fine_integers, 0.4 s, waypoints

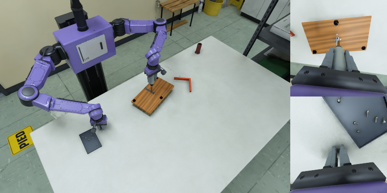R 482 -211 12, 0 0 -100, -57 -82 0, 13. L 481 214 185, 0 0 -100, -3 -100 0, 32. Base. Camera 1097 -345 1088, -47 38 -79, 63 78 0
48181,-21081,1202,-29991,9324,-2,1274,48096,21389,18506,-31383,406,-74,3171,0,0,0

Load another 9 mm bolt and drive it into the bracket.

47978,-21042,2205,-30024,9342,11,1479,48100,21377,18429,-31380,283,-114,0,-38,-1,0
